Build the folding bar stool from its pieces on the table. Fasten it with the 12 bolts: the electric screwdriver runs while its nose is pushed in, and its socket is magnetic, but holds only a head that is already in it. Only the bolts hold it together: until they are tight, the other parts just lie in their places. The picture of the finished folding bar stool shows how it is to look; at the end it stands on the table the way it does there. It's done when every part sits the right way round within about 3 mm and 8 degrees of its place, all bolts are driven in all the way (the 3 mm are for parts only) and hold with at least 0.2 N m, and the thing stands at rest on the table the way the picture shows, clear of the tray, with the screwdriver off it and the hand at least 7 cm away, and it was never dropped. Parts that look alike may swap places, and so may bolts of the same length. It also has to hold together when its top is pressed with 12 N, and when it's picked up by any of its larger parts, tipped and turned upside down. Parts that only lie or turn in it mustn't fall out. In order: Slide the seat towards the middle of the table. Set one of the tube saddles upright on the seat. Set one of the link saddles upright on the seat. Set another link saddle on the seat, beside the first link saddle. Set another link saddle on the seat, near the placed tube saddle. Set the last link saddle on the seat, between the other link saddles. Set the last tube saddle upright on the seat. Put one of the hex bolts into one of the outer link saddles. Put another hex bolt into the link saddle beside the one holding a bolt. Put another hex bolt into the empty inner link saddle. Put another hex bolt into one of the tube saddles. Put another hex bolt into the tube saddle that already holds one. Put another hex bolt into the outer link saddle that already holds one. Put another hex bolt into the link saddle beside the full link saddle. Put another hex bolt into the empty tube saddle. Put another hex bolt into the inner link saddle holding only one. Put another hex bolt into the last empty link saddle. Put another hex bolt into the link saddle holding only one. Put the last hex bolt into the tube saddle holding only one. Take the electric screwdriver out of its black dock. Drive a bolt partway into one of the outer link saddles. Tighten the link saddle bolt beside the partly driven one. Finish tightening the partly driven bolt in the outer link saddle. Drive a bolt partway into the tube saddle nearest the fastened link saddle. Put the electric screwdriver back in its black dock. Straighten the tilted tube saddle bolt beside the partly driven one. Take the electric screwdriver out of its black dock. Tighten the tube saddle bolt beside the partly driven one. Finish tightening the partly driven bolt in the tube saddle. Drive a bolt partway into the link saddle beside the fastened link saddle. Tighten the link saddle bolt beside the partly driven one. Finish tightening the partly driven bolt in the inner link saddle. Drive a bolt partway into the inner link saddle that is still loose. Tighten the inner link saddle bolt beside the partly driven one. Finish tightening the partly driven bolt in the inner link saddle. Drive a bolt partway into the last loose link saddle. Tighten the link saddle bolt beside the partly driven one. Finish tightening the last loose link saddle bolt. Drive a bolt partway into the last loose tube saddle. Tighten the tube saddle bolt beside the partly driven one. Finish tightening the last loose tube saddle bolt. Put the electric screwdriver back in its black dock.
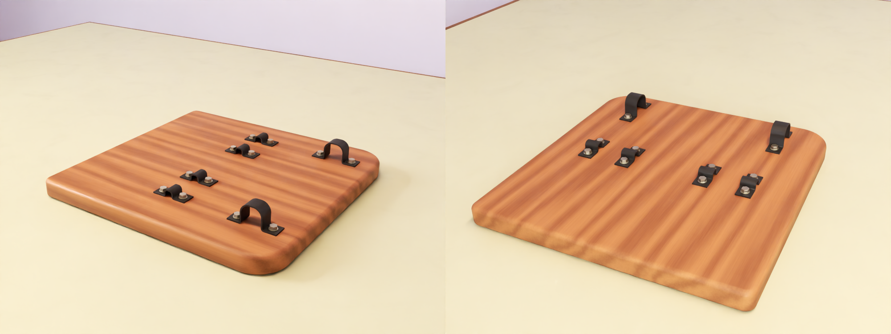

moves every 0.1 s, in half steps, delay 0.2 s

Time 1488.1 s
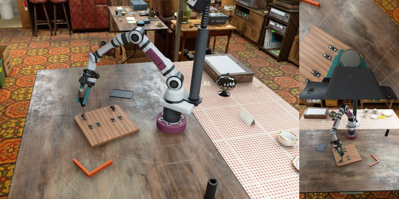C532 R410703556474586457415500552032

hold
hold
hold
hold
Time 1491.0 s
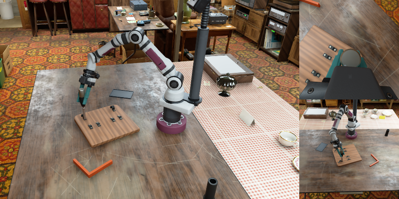C532 R410703556474586457415500552032

R500466498
R497468503
R486472519
R476478536
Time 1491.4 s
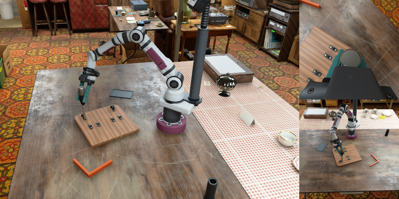C532 R410699556474586457415500552032

R473490541
R478500534
R489502520
hold
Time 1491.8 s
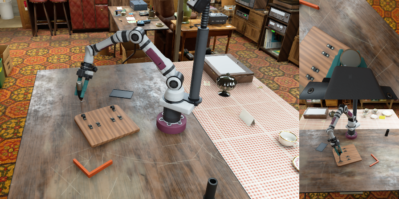C532 R406695562474586457415500552032

hold
hold
hold
hold
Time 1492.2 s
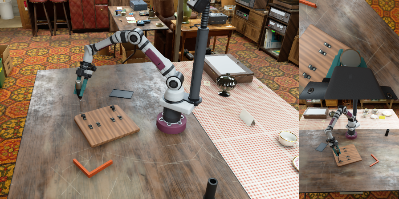C532 R404695565474586457415500552032

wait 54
R500502502
R500508502
R500514502
R500516502
R500514502
